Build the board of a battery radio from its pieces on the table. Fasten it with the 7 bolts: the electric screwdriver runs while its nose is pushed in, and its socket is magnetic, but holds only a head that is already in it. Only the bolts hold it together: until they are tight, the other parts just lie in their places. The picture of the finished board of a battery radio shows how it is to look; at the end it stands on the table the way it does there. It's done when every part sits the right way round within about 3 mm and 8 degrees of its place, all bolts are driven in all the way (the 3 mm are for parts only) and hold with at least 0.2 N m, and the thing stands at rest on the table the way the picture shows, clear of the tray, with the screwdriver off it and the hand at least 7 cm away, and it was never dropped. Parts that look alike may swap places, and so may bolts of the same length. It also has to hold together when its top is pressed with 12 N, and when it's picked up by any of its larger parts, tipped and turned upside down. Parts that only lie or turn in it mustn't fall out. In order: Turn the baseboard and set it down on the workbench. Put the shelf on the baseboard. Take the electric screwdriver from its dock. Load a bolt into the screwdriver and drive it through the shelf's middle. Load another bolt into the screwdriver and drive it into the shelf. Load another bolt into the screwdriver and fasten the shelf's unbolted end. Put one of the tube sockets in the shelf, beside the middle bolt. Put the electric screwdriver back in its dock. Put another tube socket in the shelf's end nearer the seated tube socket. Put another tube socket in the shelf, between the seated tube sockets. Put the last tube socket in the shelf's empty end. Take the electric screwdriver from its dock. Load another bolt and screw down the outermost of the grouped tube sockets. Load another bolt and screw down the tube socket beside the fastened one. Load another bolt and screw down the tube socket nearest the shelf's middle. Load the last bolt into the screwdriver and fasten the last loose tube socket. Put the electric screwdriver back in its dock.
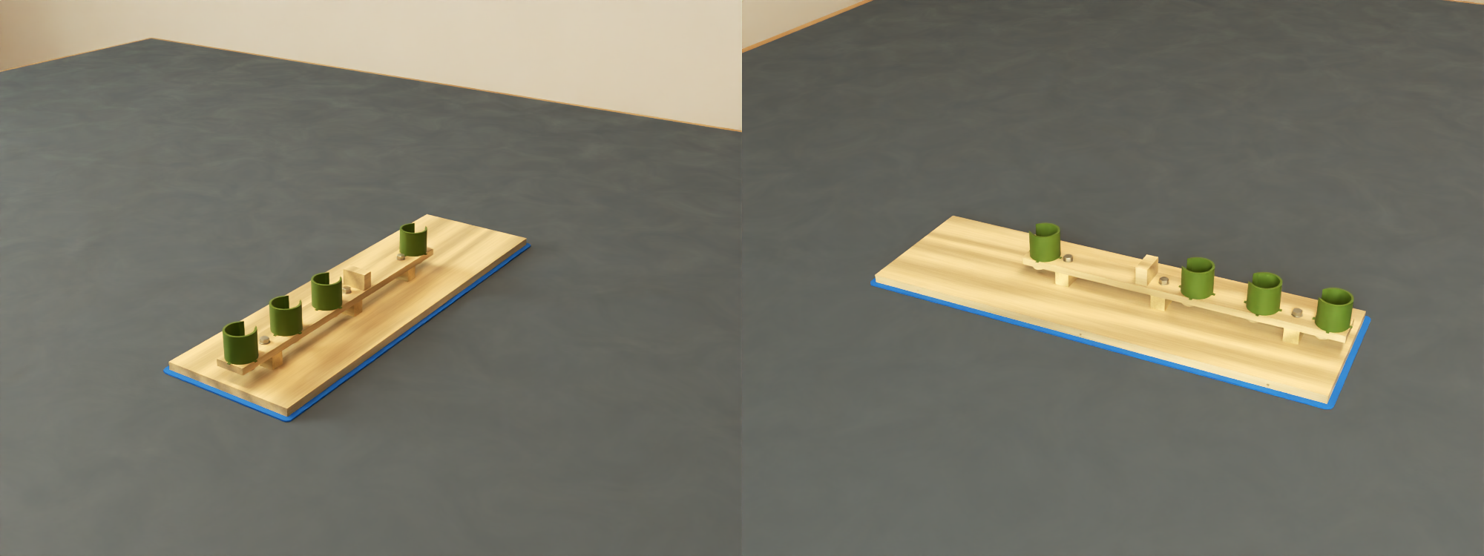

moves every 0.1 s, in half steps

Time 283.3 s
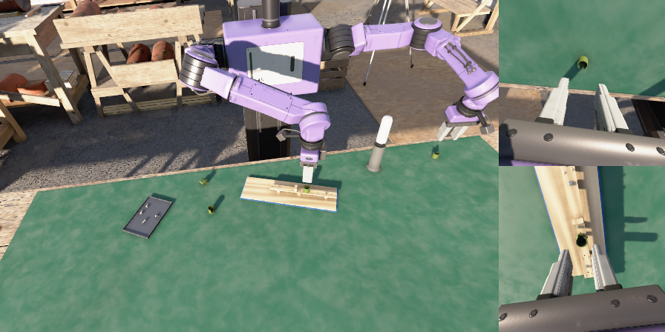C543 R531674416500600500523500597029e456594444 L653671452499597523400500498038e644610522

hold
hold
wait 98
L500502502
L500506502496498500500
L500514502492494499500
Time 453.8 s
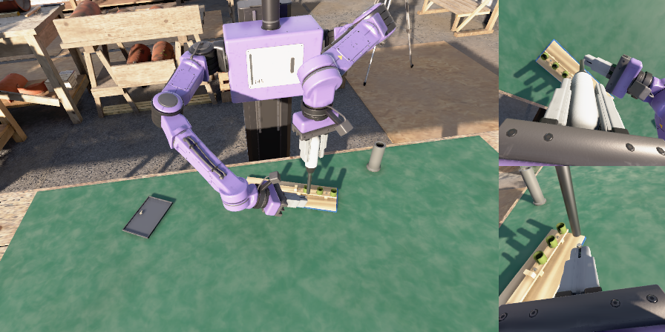C543 R526676393589542518522496402001e428624444 L528633395500600499407500464032e576579463

hold
hold
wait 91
L502500500
L502504498
L503510494
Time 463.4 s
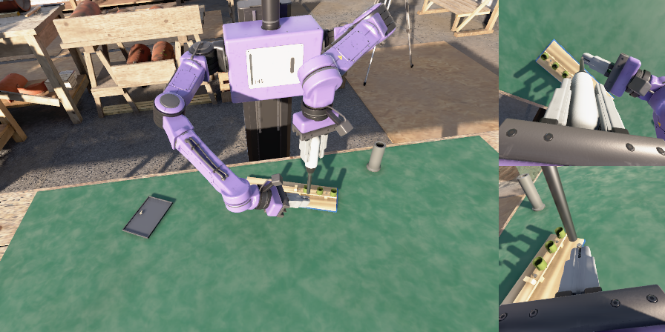C543 R527676393589541518520500402001e428624444 L528634395500600499407500464032e576579463

L503512494
L501514494
L500512498
L500510500
hold
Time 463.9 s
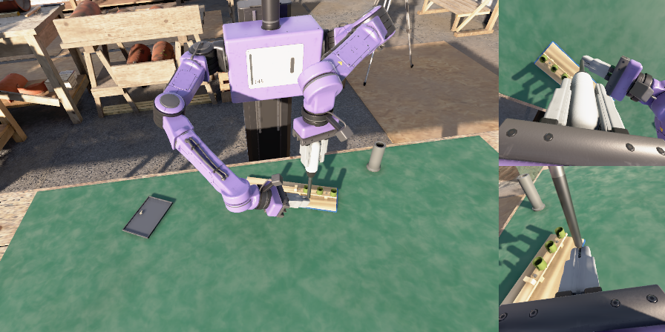C543 R527676393589541518520500402001e428624444 L528637394500600499407500464032e576580462

L498502500
hold
L500500498
L502500500
L506500503
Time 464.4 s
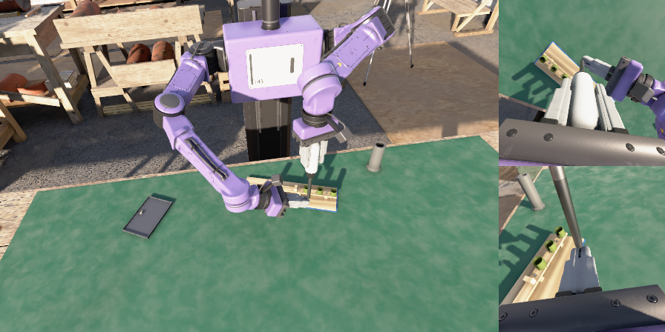C543 R527676393589541518520500402001e428624444 L528637393500600500407500464032e576581462

hold
L502498504
L498498504
L496498502
L496500500
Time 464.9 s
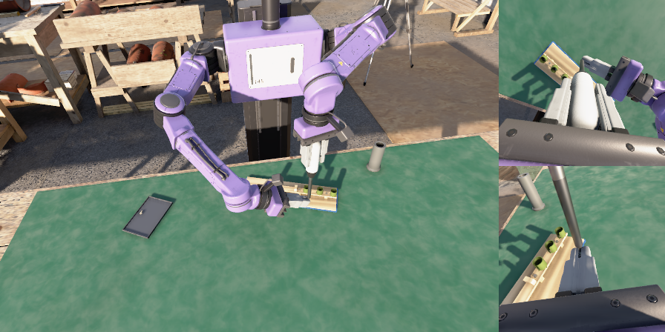C543 R527676393589541518520500402001e429624444 L528637394500600499407500464032e576580462

hold
L502500500
hold
hold
hold
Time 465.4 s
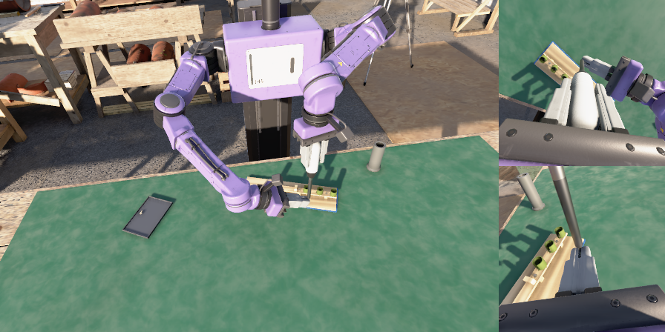C543 R527676393589541518520500402001e429624444 L528637394500600499407500464032e576580462

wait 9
L500500500500498500500
L500500500500476500500
L500500500500446500500
L498500500500420500500
L498500500500406500500
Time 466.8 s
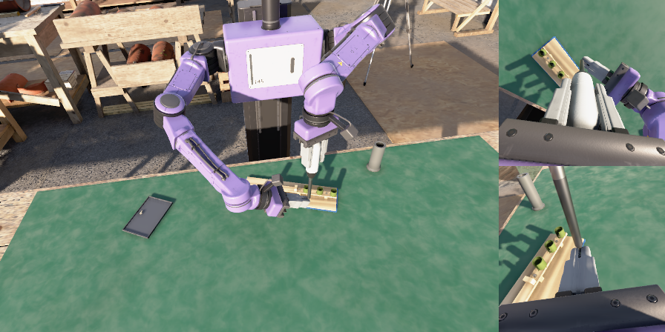C543 R527677393589541518520500402001e429624444 L528637394500600500417500445032e575579463

L498500502500400500500
L498500502500400500500
L498500500500398500500e483488508
L496500500500400500500
L496500498500398500500
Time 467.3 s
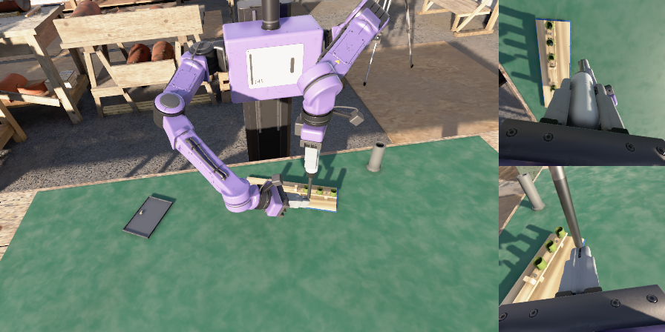C543 R527676393589542518520500402001e428624444 L528637393501600500471500404032e571576465

L498500498500400500500
L498498500500400502500
R500498502 L498498500498400502500
L498500500498420502500
L498500500
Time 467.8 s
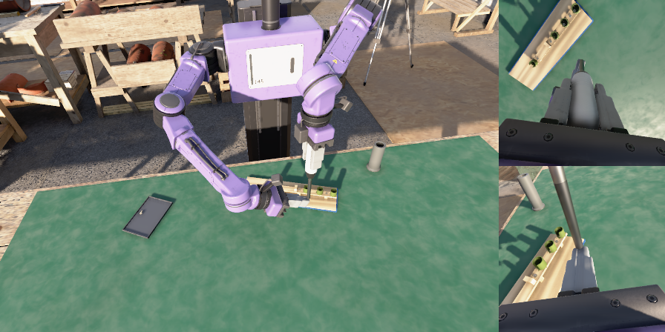C543 R527676393589541518520500402000e428624444 L527637393501600500538500407032e566573467

L500500500
hold
hold
L500496500
hold
hold
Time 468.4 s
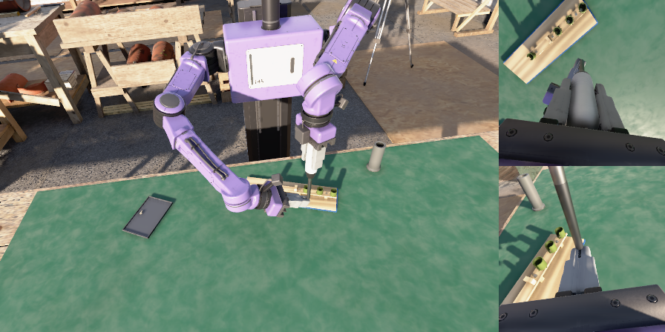C543 R527676393589541518520500402001e428624444 L527637393501600500546500411032e566573467

L500496500
hold
hold
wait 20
R500502502500500500514
R500502502500500500508
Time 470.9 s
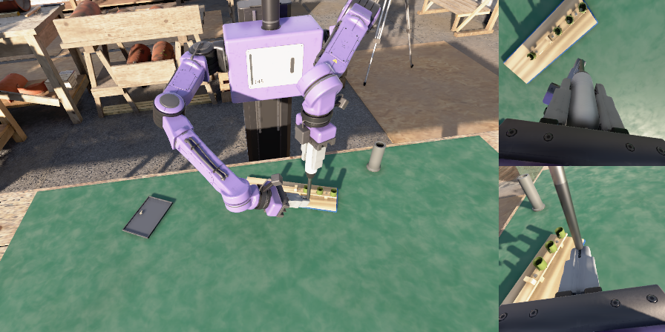C543 R527676393589541518520500402010e428624444 L527637393501600500545500411032e566573467

hold
R500498500
hold
L500496502
R500498500 L500492502
R496496500 L500486502
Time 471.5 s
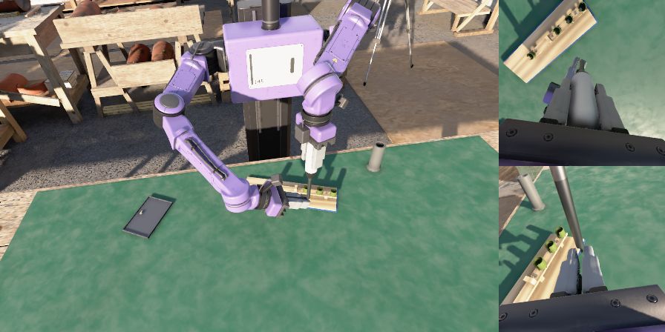C543 R527676393589541518520500402009e428624444 L527637393500600500545500411032e566573467

R492494499 L500480502
R476488497496498502500 L500474502500502500500
R458484496490496501500e471494509 L499470506500506500500
R434482497478488502500 L502474514500520500500
R416484499461478504500 L503482528500536500500
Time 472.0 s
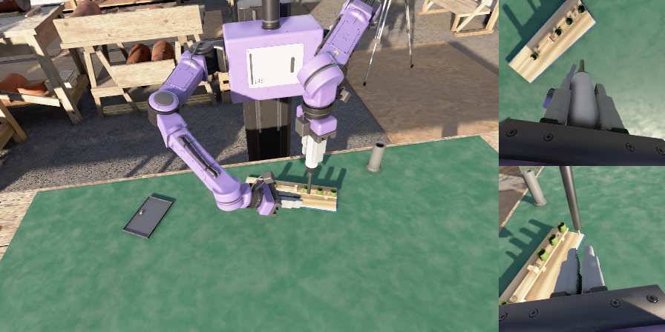C543 R520674392589543518523493403009e424623445 L527632394500600500540500409032e566571468

R401490505441464506500 L503498545502562500500e542478519
R392496509423450506500 L504510561502584500500
R382504513411436507500 L506524575502604500500
R375508517403426506500 L507532583502614502500
R371510518399418505500e442494536 L505540581502612502500
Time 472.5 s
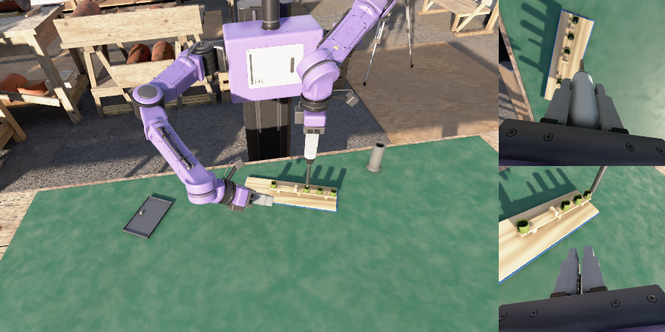C543 R498674394579557521555448435009e413620450 L528636407500600500480500402032e577566472

R371508518399412505500 L504544571502600502500e570508505
R371510518403406506500 L502546555500576500500
R369512518407402504500 L502550538500554500500
R369510518413396503500 L502546522500532500500
R367510520417392503500 L501540512
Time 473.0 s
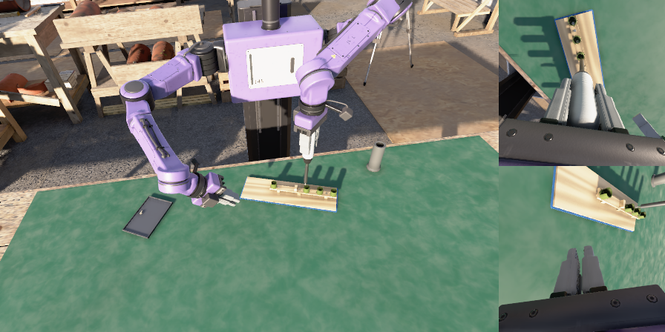C543 R472676398563574524571433520009e402619458 L529646416500600500439500421032e587568472

R367510520423388502500 L499530506
R367510520427386502500 L500522504
R367510518434382501500e468502533
R367508518438380501500 Le502504496
R367506518444376500500e473506531
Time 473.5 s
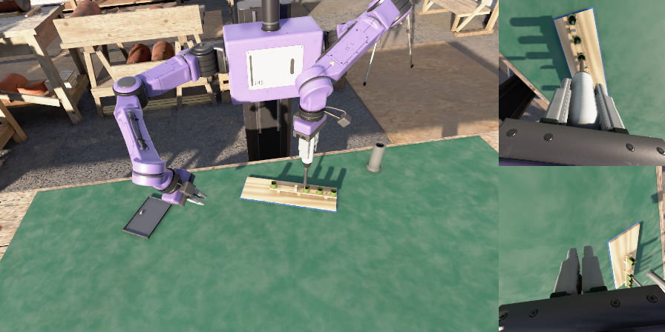C543 R446678401543587525525462589009e395619465 L529650417500600500438500422032e587571472

R369504518450374501500 Le500496496
R367508518456372501500e477510530
R370504516462374502500 Le498494498
R384506516472388501500
R404502514480406500500e486506521 L500498500
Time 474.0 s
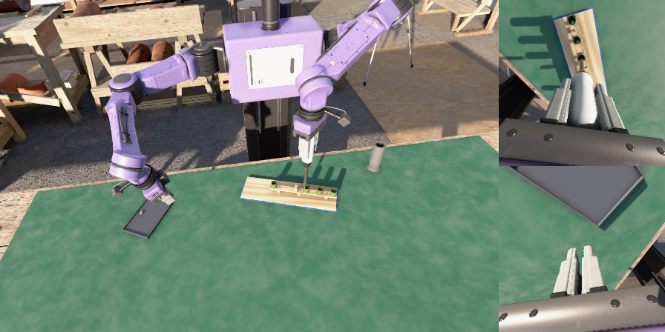C543 R421679404521594526448488585009e390619471 L529649417500600500438500422032e588570471

R422504512486422500500
R430504511488428501500
R422504512490422501500
R414508513492412501500
R414512513494414501500
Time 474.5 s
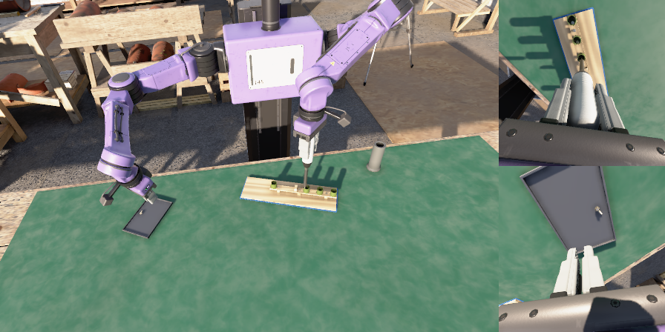C543 R405680407507596526411494545009e387620475 L529650416500600500438500422032e588571471

R425518510496424502500
R443524508498442502500
R461528506500460500500
R477528504500478500500
R490524503
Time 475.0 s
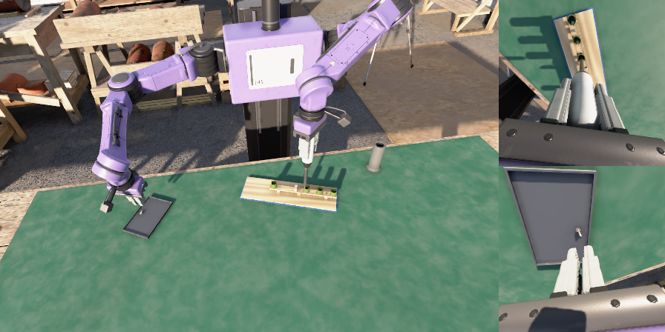C543 R396685408498597526401494513009e386621477 L529650416500600500438500422032e588571471

R498520502
R500514500
hold
hold
hold
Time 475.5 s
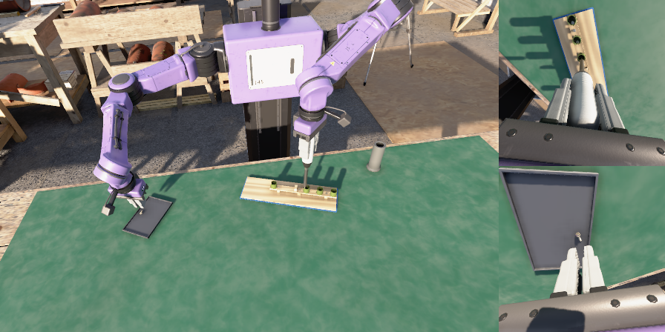C543 R395688408497597525401494513009e386622477 L529650416500600500438500422032e588571471

hold
hold
hold
hold
hold
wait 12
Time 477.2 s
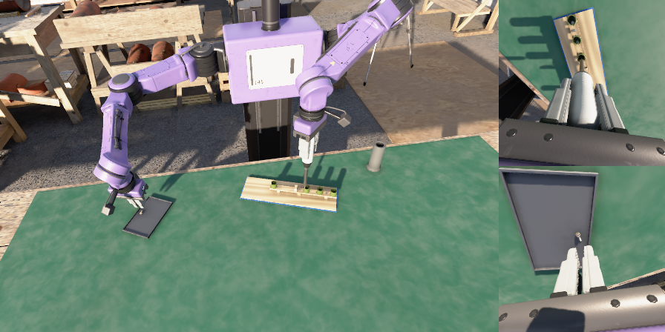C543 R395688408497597525401494513009e386622477 L529650416500600500438500422032e588571471

hold
hold
hold
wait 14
R500502502 L502500500
R500506502 L502504500
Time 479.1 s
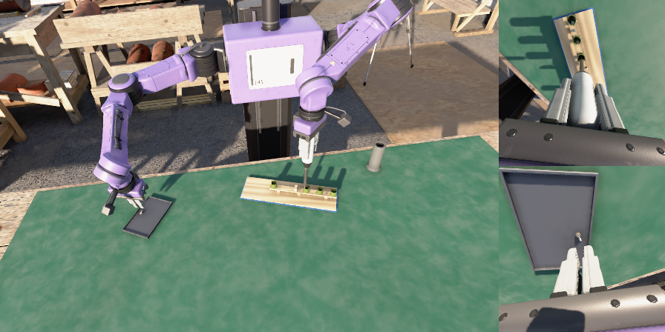C543 R395688408497597525401494513009e386622477 L529650416500600500438500422032e588571471

R500514502 L502508500
R500520500 L502510500
R500522500 L500510500
R500522500 L500510500
R500520500e502512500 L500508502
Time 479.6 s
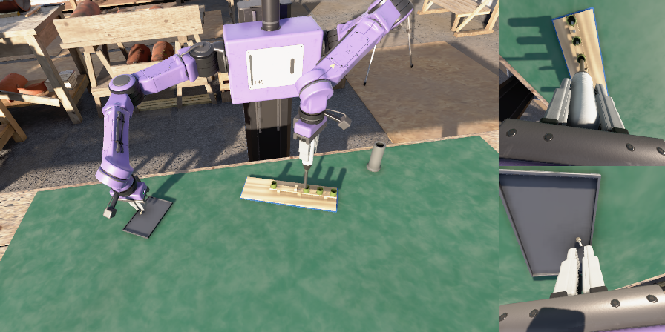C543 R395691408497597526401494513009e387623476 L529652416500600500438500422032e588571471

R502516500 L500506502
R500514500
hold
R500506500
hold
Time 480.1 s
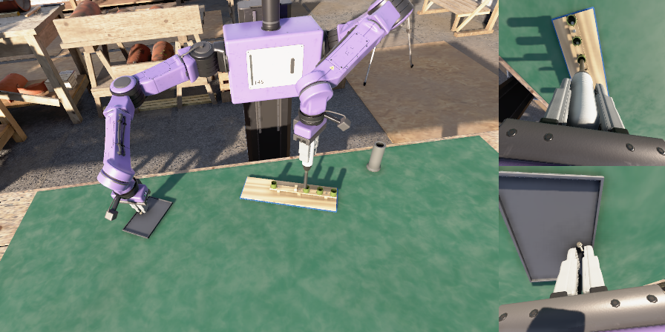C543 R395694408497597525401494513009e387624476 L529653417500600500438500422032e588572470

hold
hold
R500502502500500500503
R500502502500500500503
R498502502500500500495
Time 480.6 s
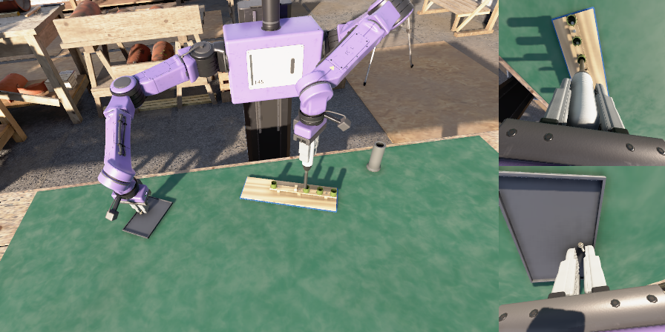C543 R396694408497597525401494513007e387624476 L529653416500600500438500422032e588572470

hold
hold
hold
R498502500500500500495
hold
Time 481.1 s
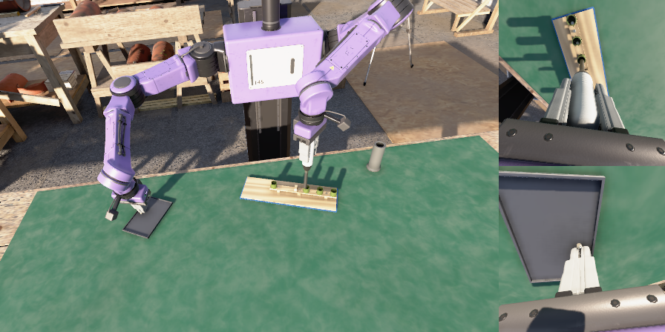C543 R396694408497597525401494513001e387624476 L529653416500600500438500422032e588572470

hold
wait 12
L500500500
L500502500
L500506500
L500506500
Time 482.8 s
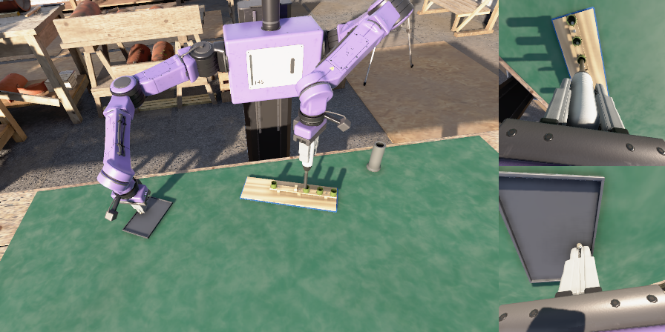C543 R395694408498597525401494513001e387624476 L529653417500600500438500422032e588572470

L500506500
L500506500
hold
L500506498
hold
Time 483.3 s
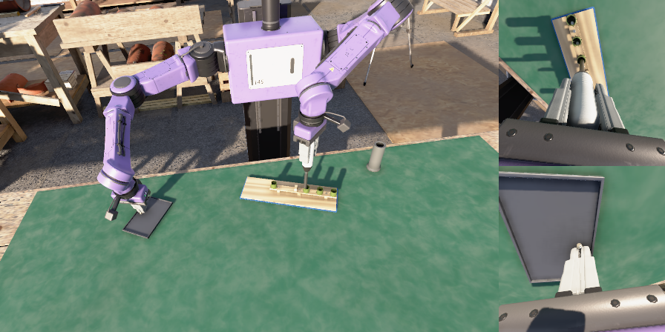C543 R395694408498597525401494513001e387624476 L529654416500600500438500422032e588572470

L500504500
L500504502
L498506502
L498506500
hold
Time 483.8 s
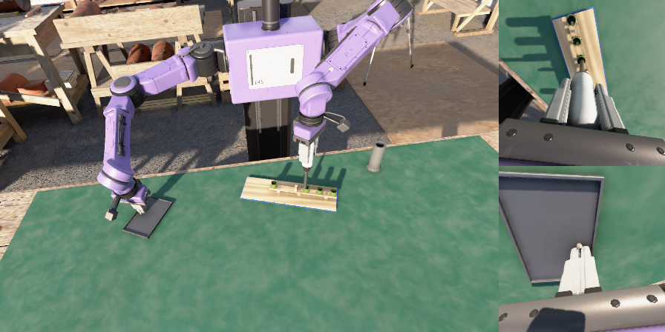C543 R395694408498597525401494513001e387624476 L529654417500600500438500422032e587572470

L500506498
L502506498
L502506500
hold
L498506502
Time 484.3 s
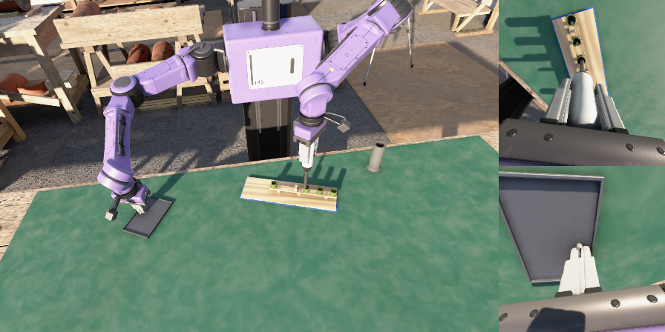C543 R395694408498597525401494513001e387624476 L529654416500600500438500422032e588572470

L498506500
hold
L500506498
L502508500
hold
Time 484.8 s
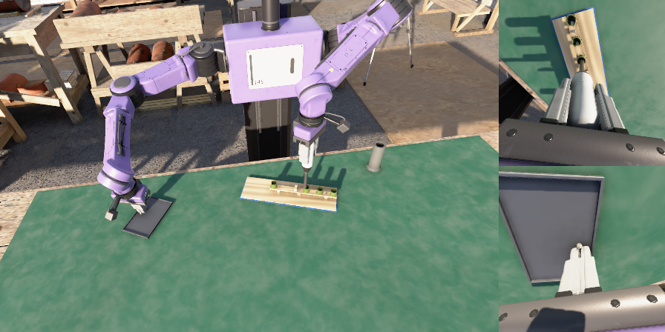C543 R395694408498597525401494513001e387624476 L529654416500600500438500422032e587572470

hold
L500506500
hold
hold
L500508500
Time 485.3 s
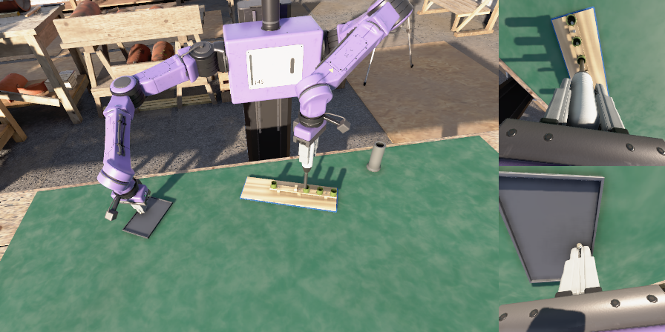C543 R395694408498597525401494513001e387624476 L529654417500600500438500422032e587572470

hold
hold
hold
hold
hold
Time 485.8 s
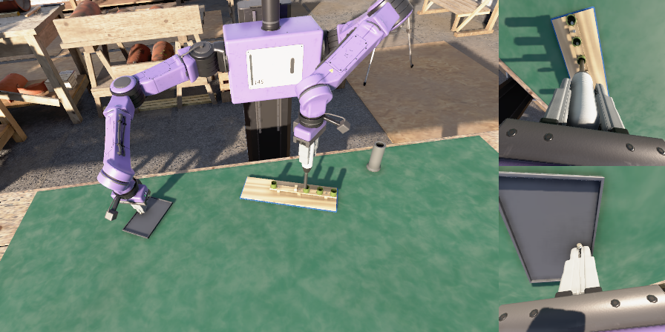C543 R395694408498597525401494513001e387624476 L529655417500600500438500422032e587572470

L500508500
hold
hold
hold
hold
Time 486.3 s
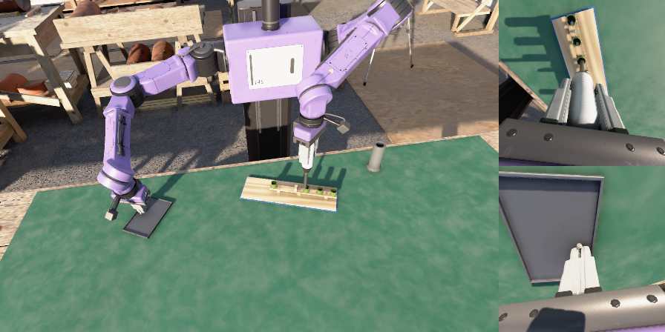C543 R395694408498597525401494513001e387624476 L529655417500600500438500422032e587572470

hold
L500508500
hold
hold
hold
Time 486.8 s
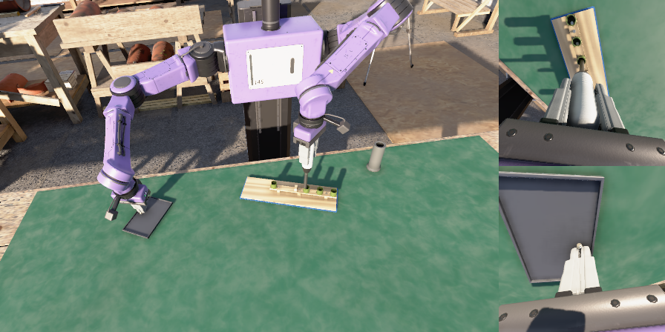C543 R395694408498597525401494513001e387624476 L529655417500600500438500422032e587572470

hold
L500508500
hold
hold
hold
